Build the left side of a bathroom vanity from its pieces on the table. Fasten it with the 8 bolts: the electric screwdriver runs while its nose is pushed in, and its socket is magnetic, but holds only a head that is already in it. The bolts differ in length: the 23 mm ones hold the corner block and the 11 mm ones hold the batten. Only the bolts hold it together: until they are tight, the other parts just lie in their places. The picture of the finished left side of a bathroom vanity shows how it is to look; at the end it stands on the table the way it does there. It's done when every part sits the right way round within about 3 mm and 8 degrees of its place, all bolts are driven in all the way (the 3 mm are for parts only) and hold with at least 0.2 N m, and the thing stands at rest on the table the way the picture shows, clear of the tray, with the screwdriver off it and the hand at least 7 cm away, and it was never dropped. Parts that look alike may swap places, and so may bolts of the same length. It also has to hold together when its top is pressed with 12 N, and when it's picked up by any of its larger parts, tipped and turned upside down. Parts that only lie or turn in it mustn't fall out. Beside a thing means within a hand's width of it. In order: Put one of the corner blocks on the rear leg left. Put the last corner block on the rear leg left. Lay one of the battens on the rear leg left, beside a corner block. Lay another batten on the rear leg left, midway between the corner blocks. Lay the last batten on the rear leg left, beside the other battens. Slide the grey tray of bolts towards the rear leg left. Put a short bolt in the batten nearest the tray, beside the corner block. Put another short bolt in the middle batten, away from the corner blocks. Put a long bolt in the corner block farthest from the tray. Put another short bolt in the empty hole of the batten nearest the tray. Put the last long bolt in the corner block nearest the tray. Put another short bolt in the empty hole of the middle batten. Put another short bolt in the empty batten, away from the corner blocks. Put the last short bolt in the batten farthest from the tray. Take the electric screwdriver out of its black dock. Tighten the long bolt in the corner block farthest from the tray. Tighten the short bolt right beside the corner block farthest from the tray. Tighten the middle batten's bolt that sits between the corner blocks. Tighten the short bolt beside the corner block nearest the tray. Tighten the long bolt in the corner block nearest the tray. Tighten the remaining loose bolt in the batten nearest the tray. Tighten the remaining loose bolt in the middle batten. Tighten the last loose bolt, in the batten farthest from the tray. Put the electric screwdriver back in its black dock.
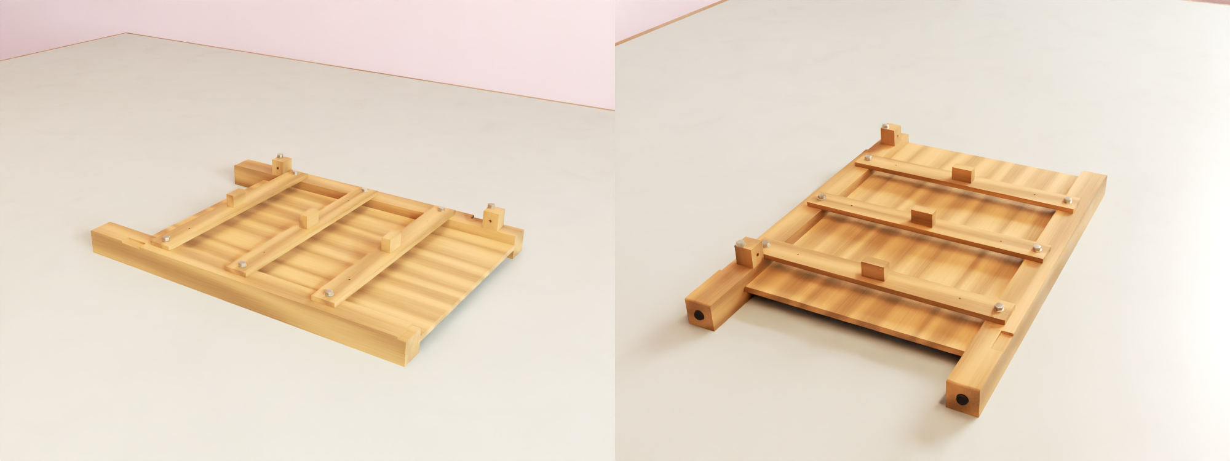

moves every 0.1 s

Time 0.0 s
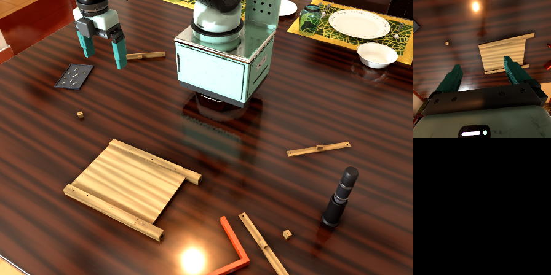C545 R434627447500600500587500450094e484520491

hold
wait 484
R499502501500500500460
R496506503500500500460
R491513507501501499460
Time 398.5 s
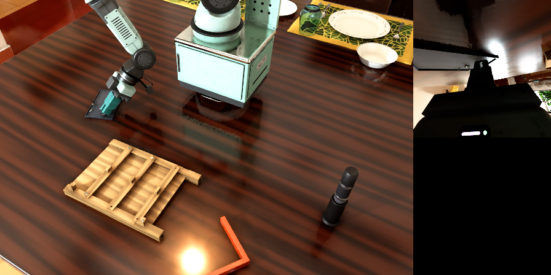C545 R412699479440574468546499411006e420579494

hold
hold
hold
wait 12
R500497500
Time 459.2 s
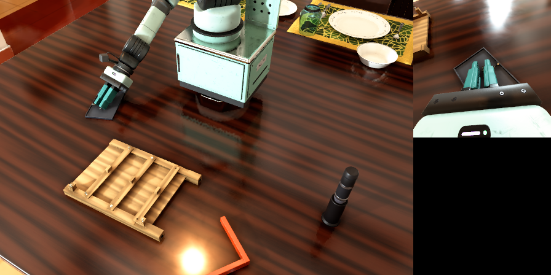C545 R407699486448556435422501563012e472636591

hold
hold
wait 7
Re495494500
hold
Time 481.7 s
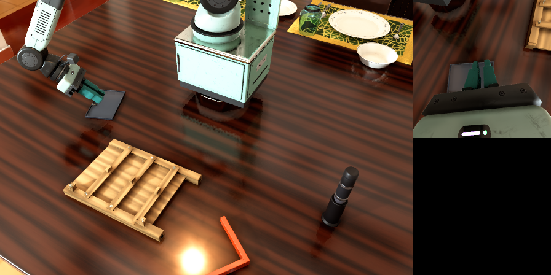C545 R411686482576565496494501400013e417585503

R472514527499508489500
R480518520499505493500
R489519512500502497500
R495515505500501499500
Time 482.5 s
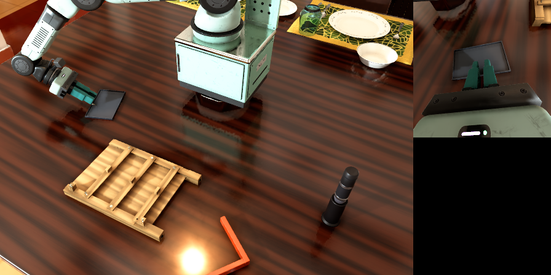C545 R402695491582556488485501401013e414608509

R500501500
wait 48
R500500500500500500503
R500502499
R500505499
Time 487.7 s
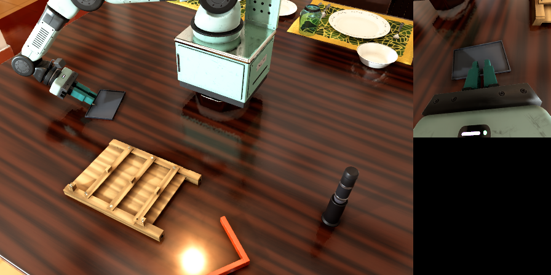C545 R402696491582556488485501401016e414609509

R500506499500499500496
R500505500
R500503499
R500501498
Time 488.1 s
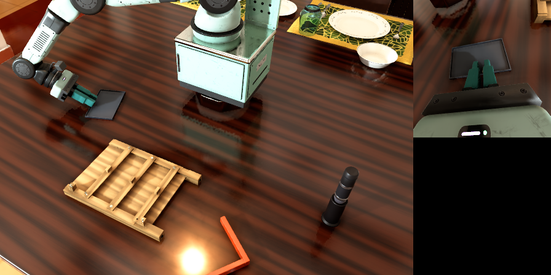C545 R402698491582556489486501401012e414611508

R500500497500495500500
R500500497500488500500
R500500497500484500500
R500500498500484500500
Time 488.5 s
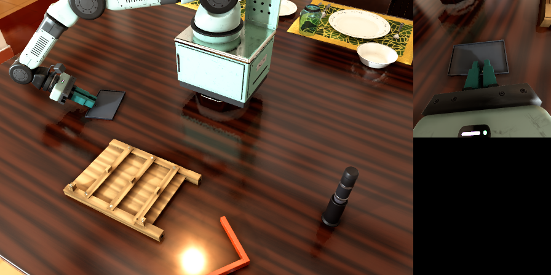C545 R402698490583556498497501400012e414612503

R501500499501484500500
R501500498501484500500
R501500498500484500500
R501500498500484500500
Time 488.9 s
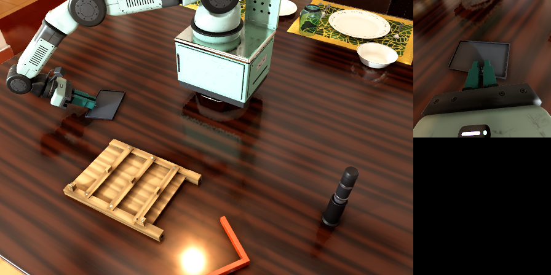C545 R402698489581556519523501403012e415613495

R502500498500483500500
R502500498500483500500
R502500498500484500500
R502501498500484500500
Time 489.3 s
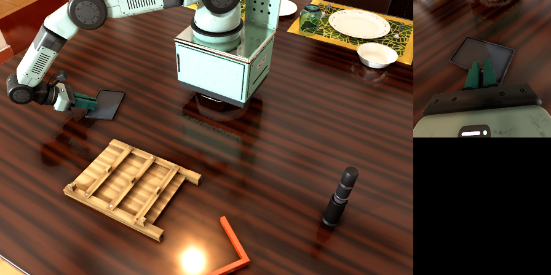C545 R403698488574556538545501411012e417611487

R502501499500484500500
R502501499500483500500
R502500499500484500500
R503500499500484500500
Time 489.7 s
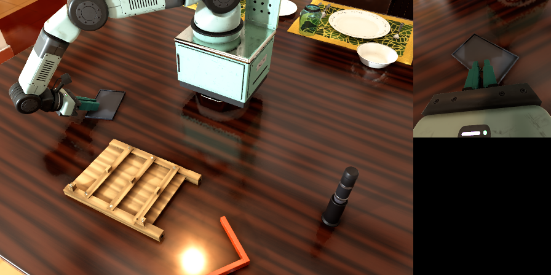C545 R404698487563556554565501424012e419608480

R502500500500484501500
R502501500500484501500
R502500500500489500500
R501500500500495500500
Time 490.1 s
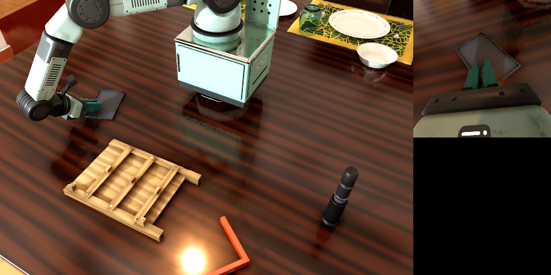C545 R405698488550556566579501439012e421603475

hold
hold
Re507500485
hold
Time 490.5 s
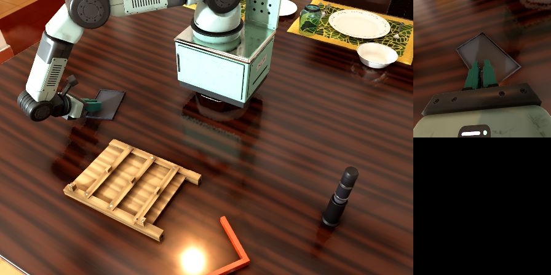C545 R405698488549556566580501440012e423603472

hold
hold
hold
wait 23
R499500500500496500500
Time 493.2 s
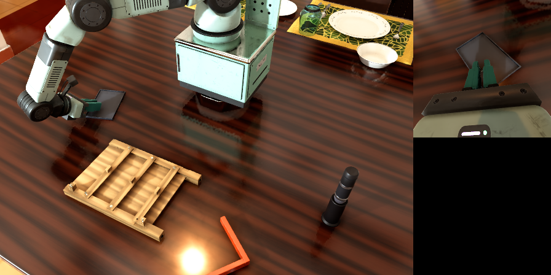C545 R405698487549556566580501440012e423603471

R499500500500490500500
R499500500500486500500
R499499501500485500500
R499500501500484500500
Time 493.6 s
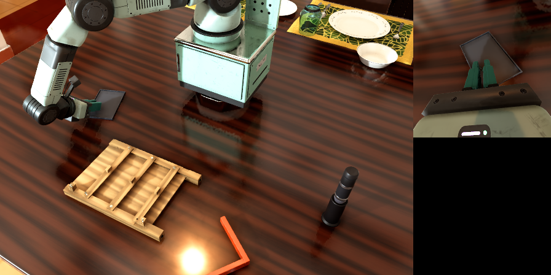C545 R404698488537556574589501455012e426600466

R498500501500484500500
R498500500500484500500
R499500500500485500500
R499500500500485500500
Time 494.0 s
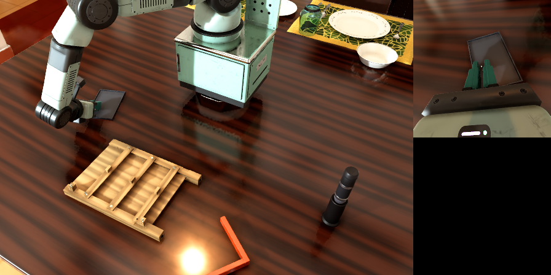C545 R404698488519556580597501476012e430596461

R498500500500485500500
R499500500500489500500
R500500500500495500500
hold
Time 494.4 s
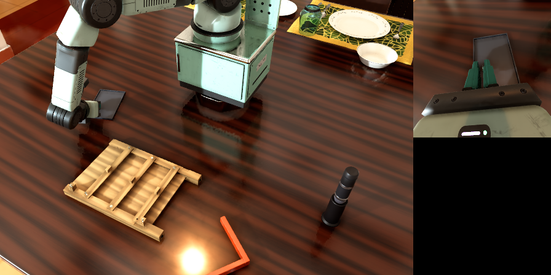C545 R403698488507556582600501491012e432593457

hold
hold
R500500500500500500488
hold
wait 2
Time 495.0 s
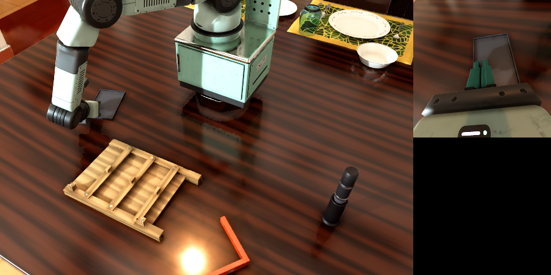C545 R403699488506556582600501492007e433593457

hold
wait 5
Re511503485
hold
hold
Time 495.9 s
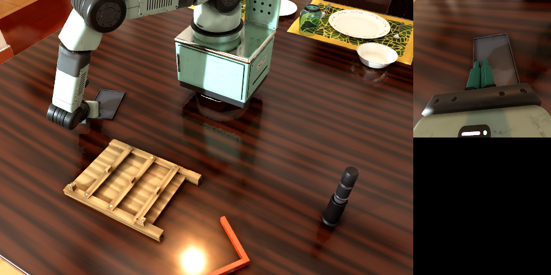C545 R403699488506556582600501492006e435593453

hold
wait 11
R500496500
R500490500
R502481495499499500500
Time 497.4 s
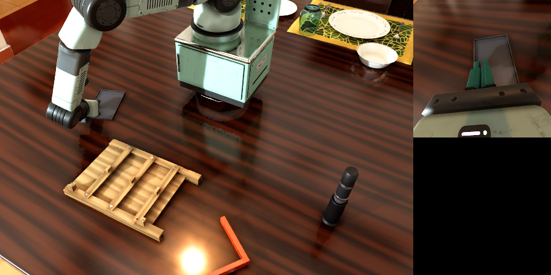C545 R403697488506557582600501492006e436592454

R507472487498498500500
R512472474494495500500
R516478464490491500500
R518487461488489500500
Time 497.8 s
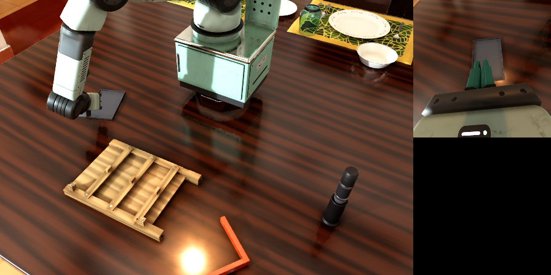C545 R408686479500563578600501499006e442578452

R518492460486488499500
R517497463486488498500
R517499463486488498500
R516500464486488497500
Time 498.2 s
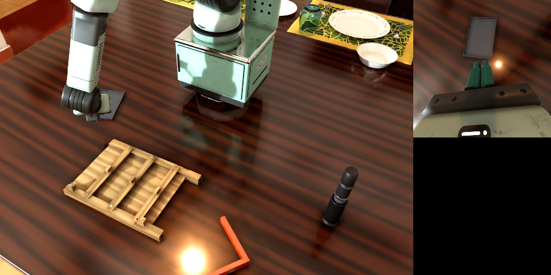C545 R415684462489577562599501517006e450567450

R517500463486487497500
R517499463486487496500
R516498463486488495500
R516499463486488495500
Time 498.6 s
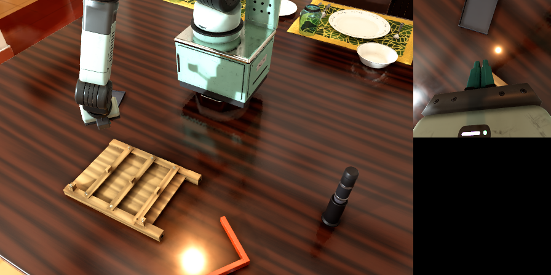C545 R422684446484589543594501535006e454559452

R516500464487488495500
R516500463487488494500
R515500463487488493500
R515499463488487492500
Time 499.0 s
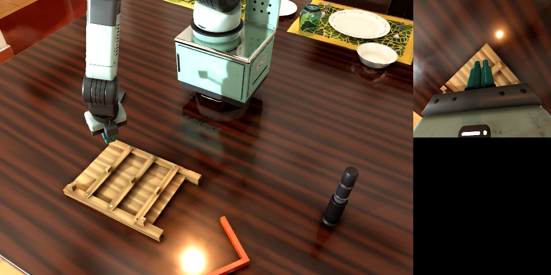C545 R429684431486596523586501551006e455556454

R515499463488487492500
R516499462488488491500
R516500462489488490500
R515501463489488490500
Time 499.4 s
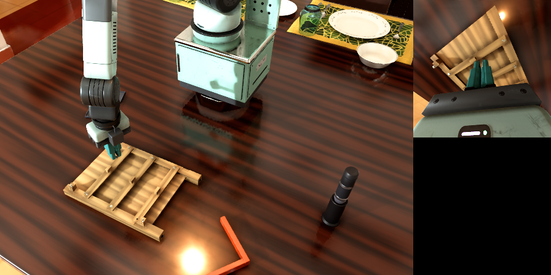C545 R435683417494600506577501564006e449558458

R516501462489487490500
R515501462490487490500
R515500462491488489500
R516501462491488488500
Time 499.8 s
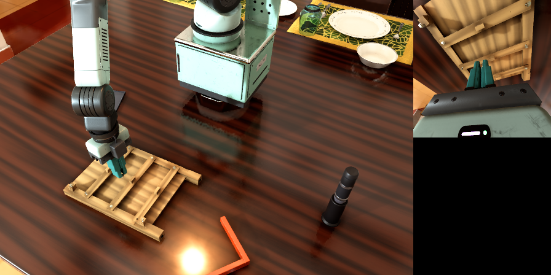C545 R442684399511599491562500578006e441566460

R517502460491488488500
R517505459493489489500
R518509458494490491500
R516513465496493494500
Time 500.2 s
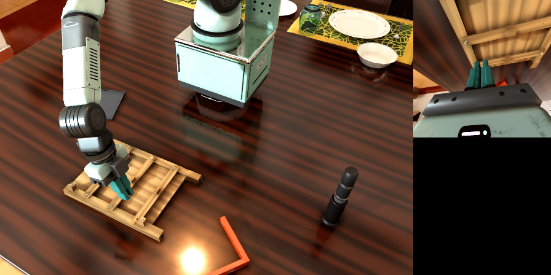C545 R449686382529594484548500588006e436582457

R511516475498497496500
R505514487499499498500
R502510495
R500507498
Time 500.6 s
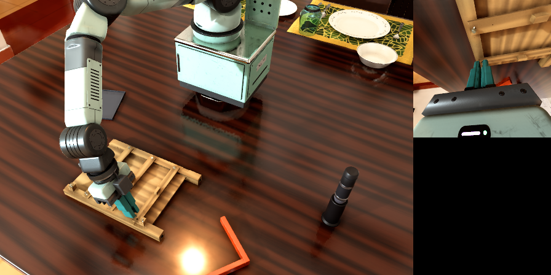C545 R452691375533593483545500589006e437591452

R500505500
hold
hold
hold
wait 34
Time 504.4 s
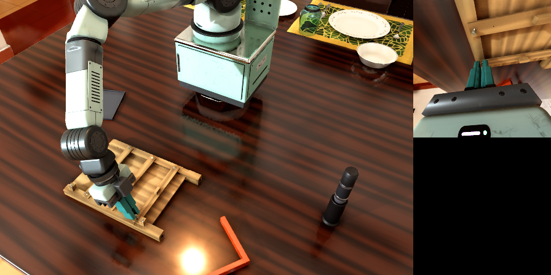C545 R452692375533593483545500589006e437592452

R500502500
R500503500
R501504500
R500503500
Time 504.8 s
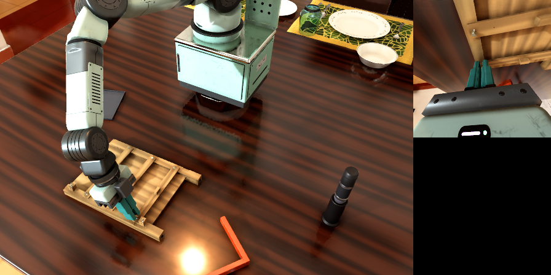C545 R452694375533593483545500589006e437593452

R500503500
R500502500
R500502500
R500502500
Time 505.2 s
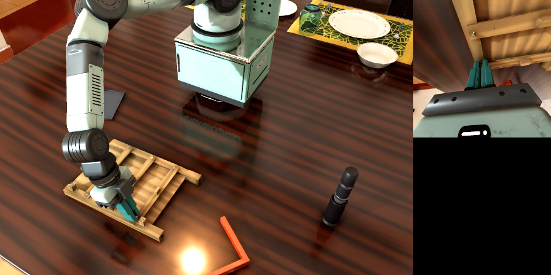C545 R452694375533593483545500589006e437593452

R500502500
hold
hold
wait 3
Re503496498
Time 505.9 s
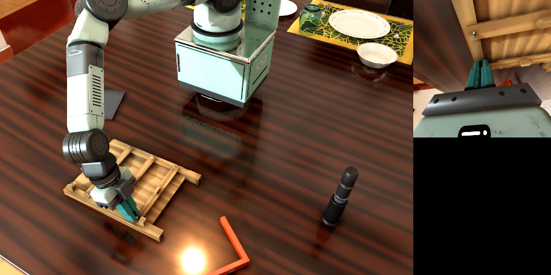C545 R452695375533593483545500589006e437594451

hold
hold
hold
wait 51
R500500500500500500515
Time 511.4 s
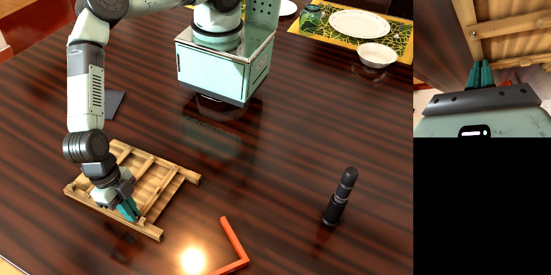C545 R452695375533593483545500589006e438593451

R500500500500500500507
hold
R500496500
R500490500
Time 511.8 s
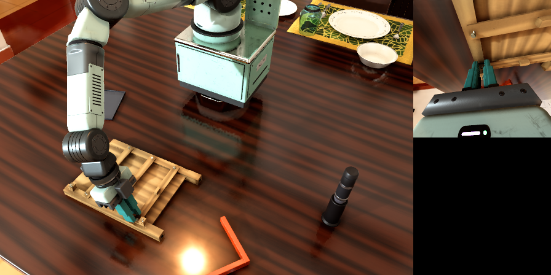C545 R452694375533593483545500589013e438593451

R507481500
R517472500500500501500
R530469500500501502500
R541472501501502503500
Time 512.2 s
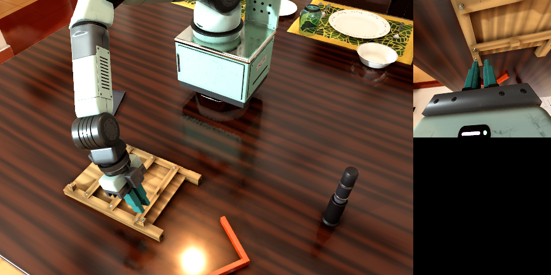C545 R461683375531594483547501588013e441582451

R548477502502503503500
R550480502503503504539
R552482502503503504500
R553482501503503504500
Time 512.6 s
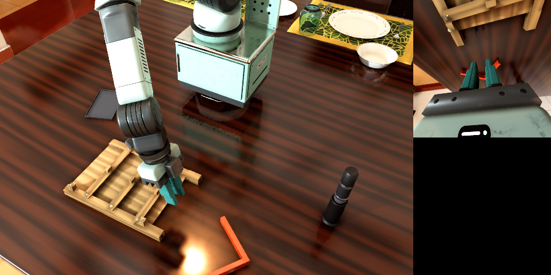C545 R483675376525596485550500586027e454567446

R552483501503504504500
R552483501503504504500
R553482501502503504500
R551483501502503504500
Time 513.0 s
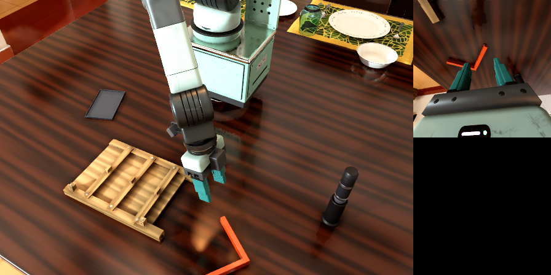C545 R504667376518598487555501584052e472557442

R552483501503503504500
R552483501503503504500
R552482501503503504500
R552482500503504504500
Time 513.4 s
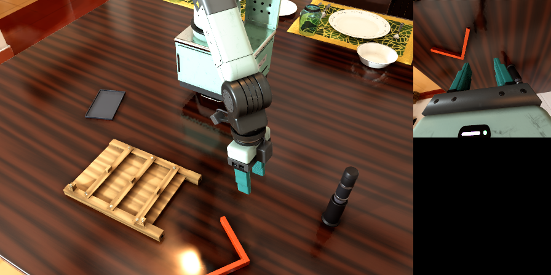C545 R526660376512599491559501581052e490551440

R554482500503504504500
R552483501503503504500
R553483502503503504500
R553483503503503504500
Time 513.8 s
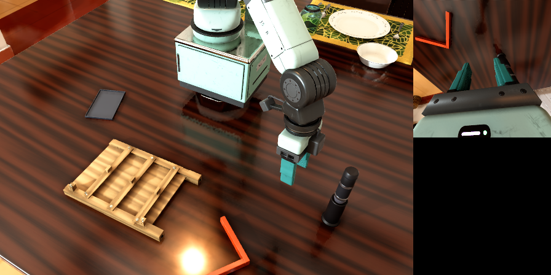C545 R549653377505600495563501578052e508550439

R552484502503503504500
R552485502503503504500
R551491502503503503500
R554499502502502502500
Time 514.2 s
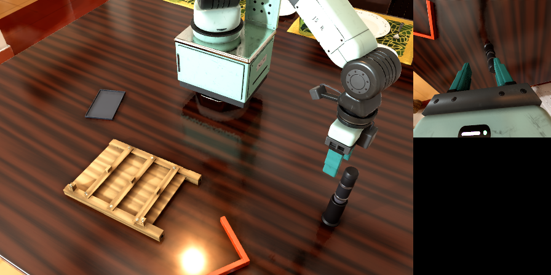C545 R570647378500600499566501575052e523554438

R540516501
R521535500
R504540499e504522488
R500533500
